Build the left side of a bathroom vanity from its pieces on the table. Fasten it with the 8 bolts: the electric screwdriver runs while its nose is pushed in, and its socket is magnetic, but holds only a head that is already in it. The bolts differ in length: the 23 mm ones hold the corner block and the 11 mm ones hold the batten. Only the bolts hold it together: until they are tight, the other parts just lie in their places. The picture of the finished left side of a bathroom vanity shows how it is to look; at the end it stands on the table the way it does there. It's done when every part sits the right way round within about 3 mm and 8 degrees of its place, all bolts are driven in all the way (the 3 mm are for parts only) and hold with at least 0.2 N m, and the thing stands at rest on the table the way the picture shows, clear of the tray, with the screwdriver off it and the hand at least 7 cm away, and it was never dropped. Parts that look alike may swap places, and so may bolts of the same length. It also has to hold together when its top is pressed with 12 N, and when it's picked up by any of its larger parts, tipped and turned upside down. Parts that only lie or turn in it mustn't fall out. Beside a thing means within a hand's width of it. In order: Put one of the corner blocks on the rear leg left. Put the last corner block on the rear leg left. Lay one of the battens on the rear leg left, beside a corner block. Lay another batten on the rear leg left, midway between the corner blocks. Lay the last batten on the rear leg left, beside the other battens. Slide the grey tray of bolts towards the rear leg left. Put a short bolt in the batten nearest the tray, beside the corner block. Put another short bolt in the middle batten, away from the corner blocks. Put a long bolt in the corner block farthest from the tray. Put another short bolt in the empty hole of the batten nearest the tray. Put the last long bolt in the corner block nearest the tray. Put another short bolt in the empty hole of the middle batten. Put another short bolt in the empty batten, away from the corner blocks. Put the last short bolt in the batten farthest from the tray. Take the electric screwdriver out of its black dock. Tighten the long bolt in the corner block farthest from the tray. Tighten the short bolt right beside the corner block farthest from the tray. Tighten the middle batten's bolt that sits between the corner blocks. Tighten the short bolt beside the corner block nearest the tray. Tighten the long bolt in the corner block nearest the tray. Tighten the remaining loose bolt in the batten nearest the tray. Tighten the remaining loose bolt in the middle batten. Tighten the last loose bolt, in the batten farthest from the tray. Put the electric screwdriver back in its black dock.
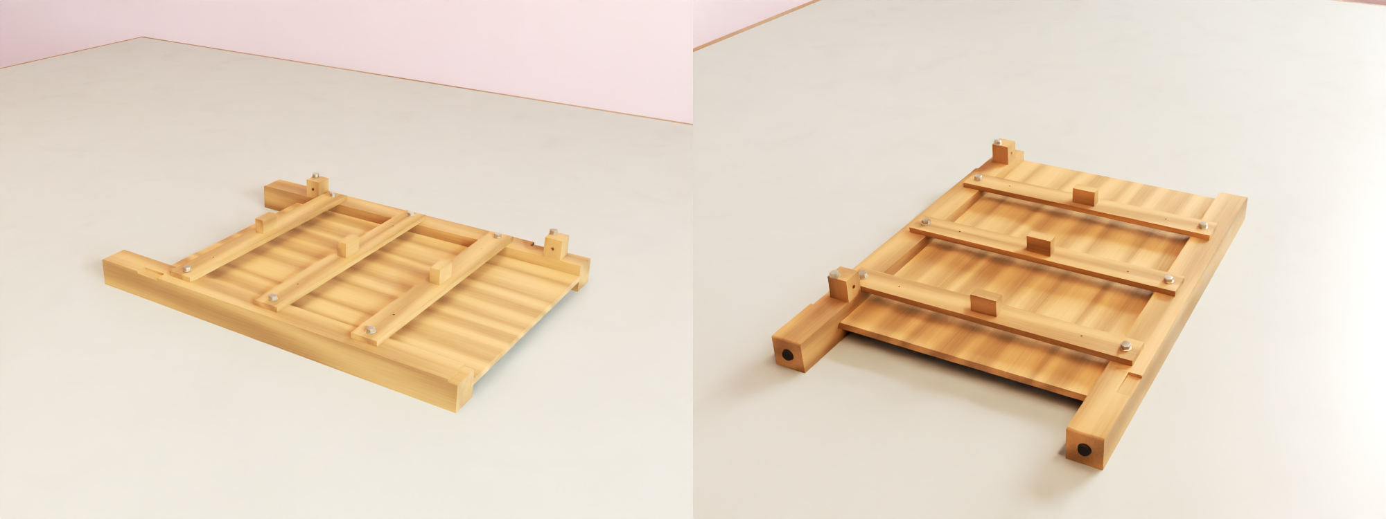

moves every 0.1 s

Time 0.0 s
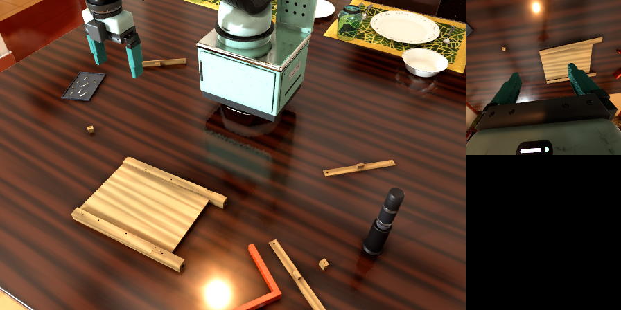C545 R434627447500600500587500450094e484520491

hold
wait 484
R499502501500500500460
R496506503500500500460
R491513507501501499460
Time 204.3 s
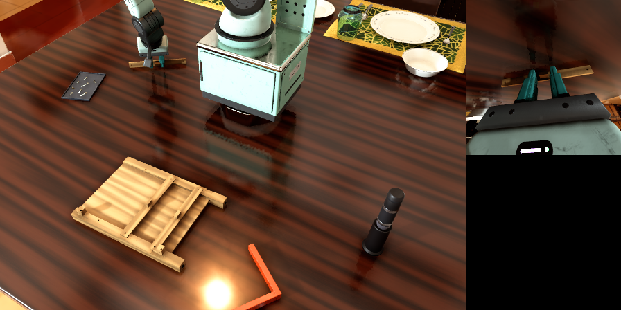C545 R431698561495591542401500488028e425565522

R500506502
R499504501
R500502501500500500472
hold
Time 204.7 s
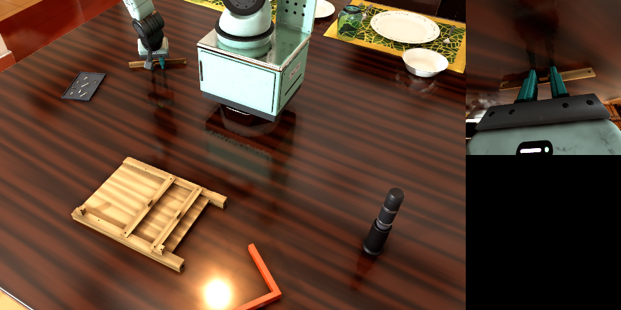C545 R431700561495591542401500488028e424567523

hold
hold
hold
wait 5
Re499501495
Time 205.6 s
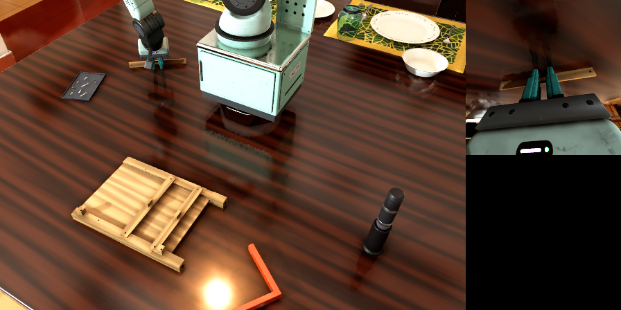C545 R431700562495591542401500488017e424567523

hold
hold
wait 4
R500499500
R500494500
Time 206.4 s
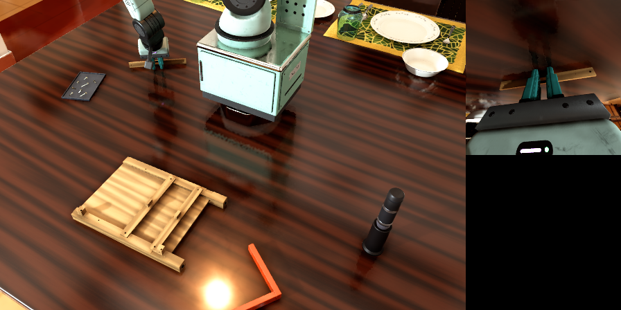C545 R431700562495591542401500488017e424567522

R499486497
R499477489499499500500
R500472478497498499500
R501476464493496499500
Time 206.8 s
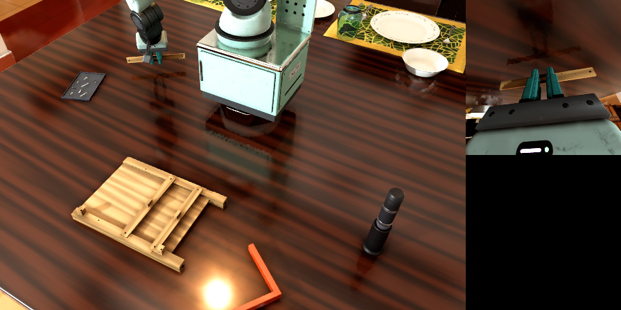C545 R431691557494591540401500486017e428558517

R501483452489493498500
R501490449486491497500
R500495451485491496500
R500497452484491495500
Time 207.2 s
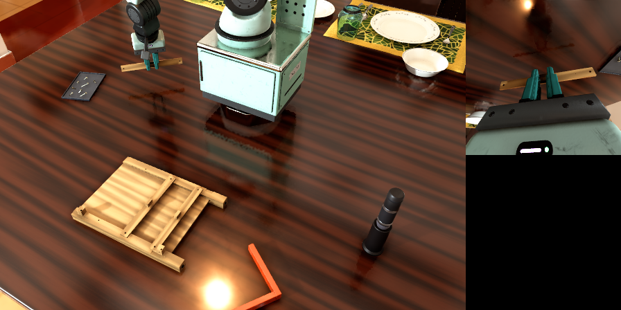C545 R431686539494597525403500476017e436548514

R500498453484490495500
R500498452484490495500
R500498451484490494500
R500498452484490493500
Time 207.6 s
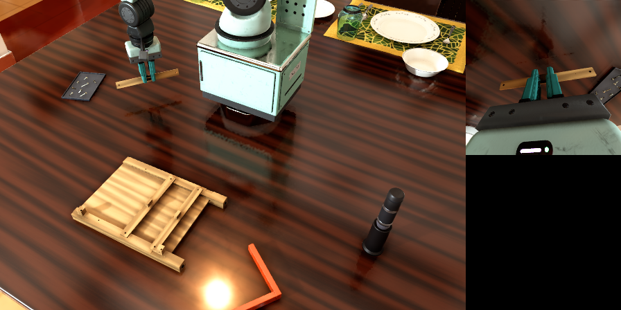C545 R432685517500600500408501461017e438545517

R500498453484490493500
R500498453485491492500
R500497453486491492500
R499497451486490491500
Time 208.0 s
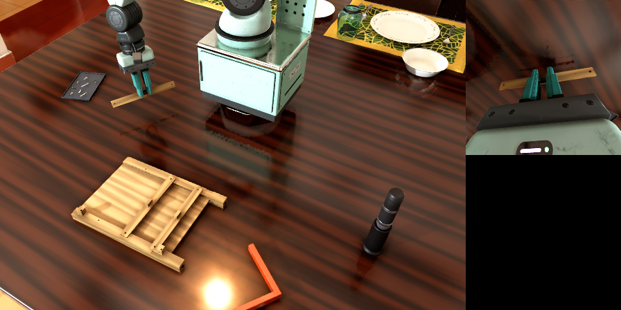C545 R432684497513597480414501449017e437547519

R499498452486490491500
R499499452486490490500
R499498453486491490500
R498498453487491490500
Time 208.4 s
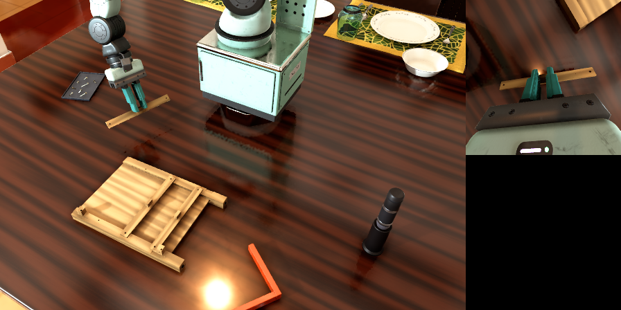C545 R431683477530589465423501437017e431554517

R499499452487490489500
R499499453488490489500
R499499454489491489500
R499499454489491488500
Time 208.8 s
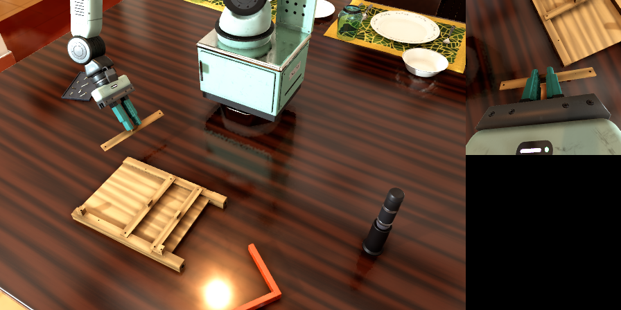C545 R431683457549576457433501426017e424565511

R499499454489491487500
R500498453490491487500
R500499453491491488500
R500500452491491488500
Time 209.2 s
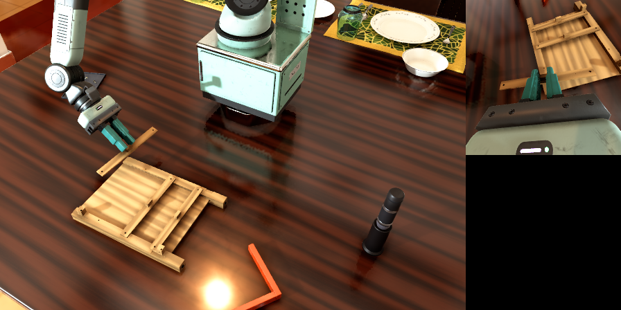C545 R431682437568558455444501417017e419580501

R499502451492492488500
R499506452494493490500
R499511458496496493500e501542471
R500514469498498496500
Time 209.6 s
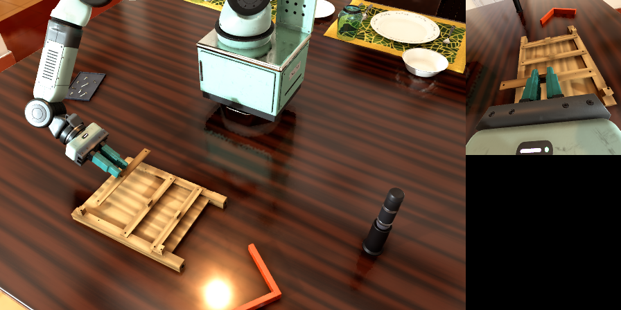C545 R430684418580544459453501412017e418599487

R499515482
R499513492
R499509497
R500506500
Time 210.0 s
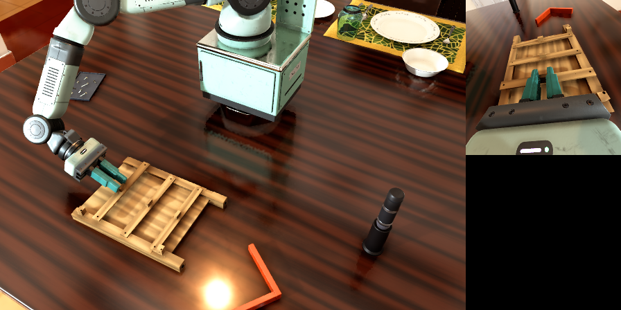C545 R430689413580542459454501411017e418606482

R500504500
hold
hold
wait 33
R500500500499500500500
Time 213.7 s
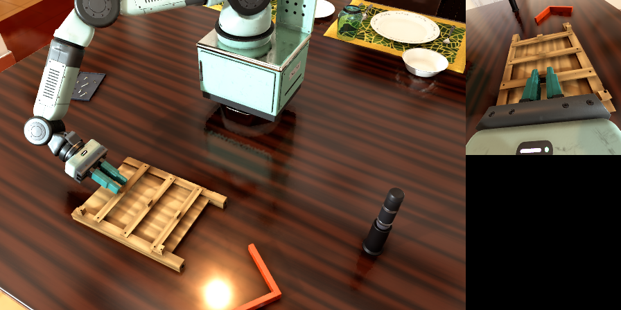C545 R430690413580543458454501411017e418607482

R499501501
R499503501
R499504501
R500504500
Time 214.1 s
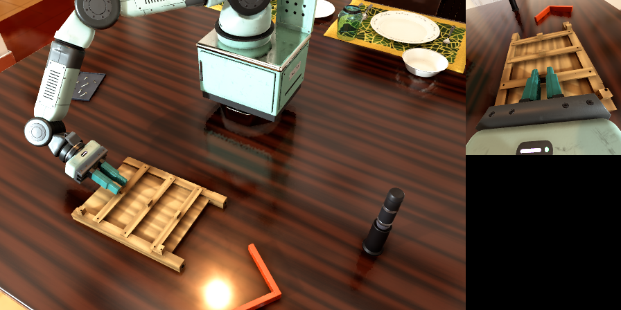C545 R430692413580542458454501411017e418608483

hold
R500501500
R500501500
hold
hold
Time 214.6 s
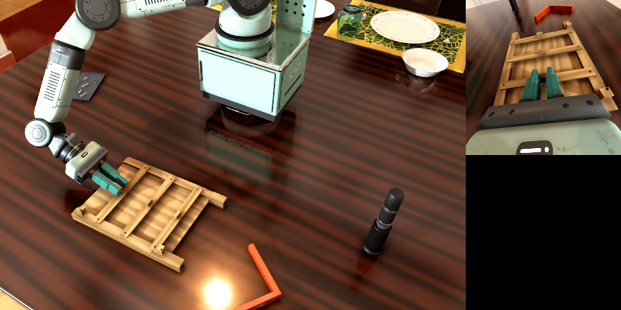C545 R430692413580542458454501411017e418609482

hold
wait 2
Re502496494
hold
hold
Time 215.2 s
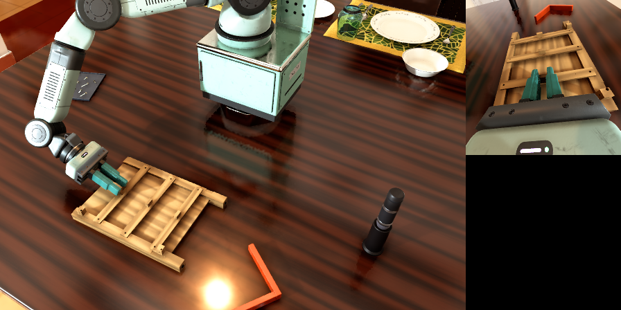C545 R430692413580542458454501411017e419608481

hold
hold
hold
hold
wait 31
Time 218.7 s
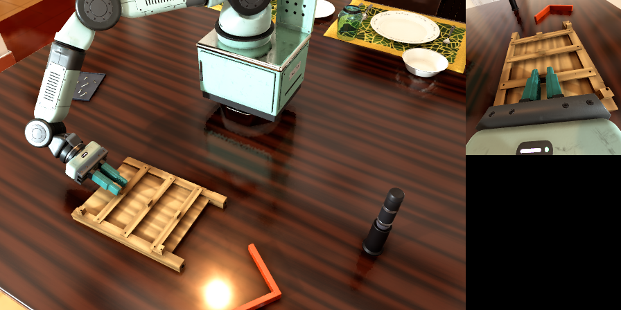C545 R430692413580542458454501411017e419608481

hold
hold
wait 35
R500500500500500500515
R500500500500500500510
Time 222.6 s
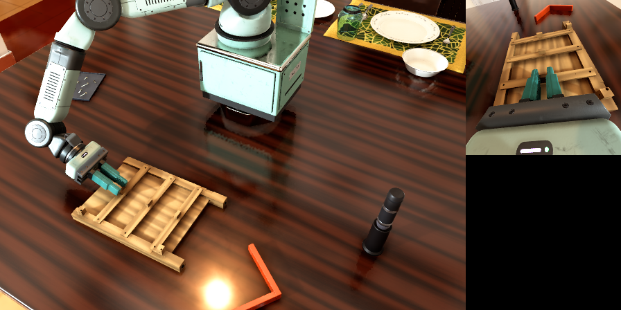C545 R430692413580542458454501411017e419608481

hold
hold
R500499500
R500494500
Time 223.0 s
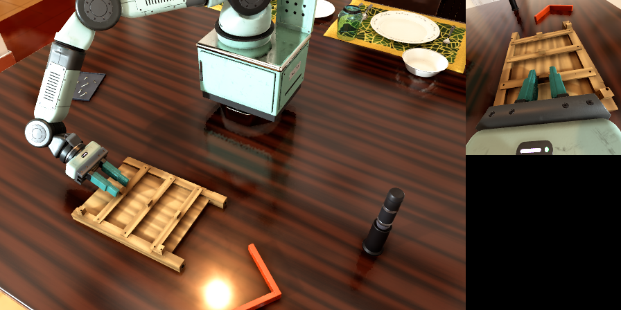C545 R430692413580542458454501411027e419608481

R499487502
R495479511500501502500
R490477522501503503500
R485483535503507506500
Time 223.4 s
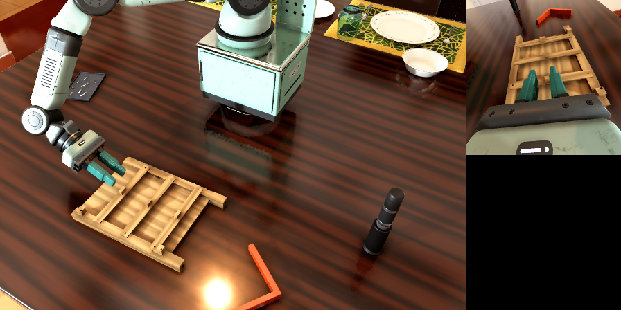C545 R428685418579544457452500412027e418599485

R482491543506511508500
R482497543507513509500
R482500541508514510486
R483502540508514510500
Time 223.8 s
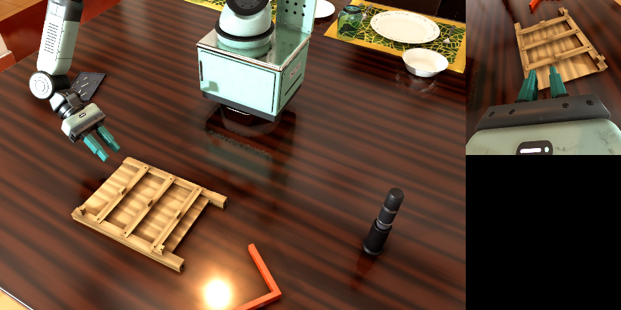C545 R420683435563558449437500423027e418583499

R483503539509513510500
R483503538510513509500
R483502538510514509500
R484502538510514508500
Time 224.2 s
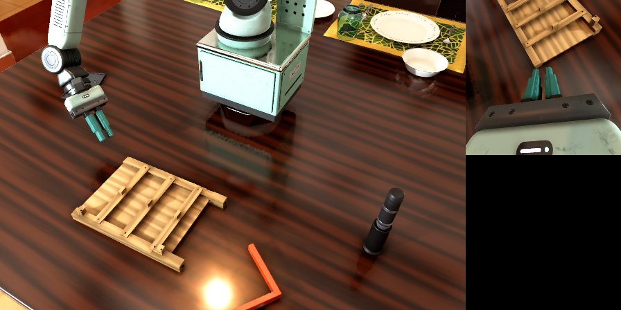C545 R413684451544572447422500437013e421571509

R483503539511514507500
R483503539511514507500
R483502538511514507500
R483502539512514506500
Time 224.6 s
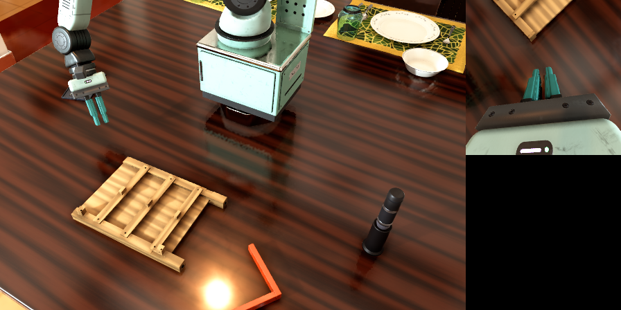C545 R407685466527583451412500452013e425563514

R483503539512514505500
R483503538512514504500
R483502538513514504500
R483502539513514504500
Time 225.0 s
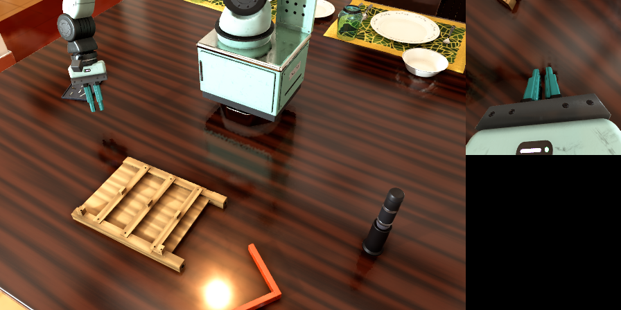C545 R400686482512592462404500471013e428558513

R484503538513514503500
R484503539513514502500
R483503539513514501500
R483503540513514501500
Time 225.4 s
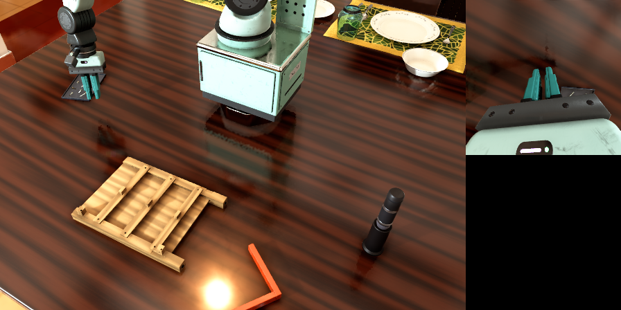C545 R392687500502598480400500494013e429557509

R483506540514514500500e495509483
R482510540512512499500
R483515540510510499500
R487519531506507500500
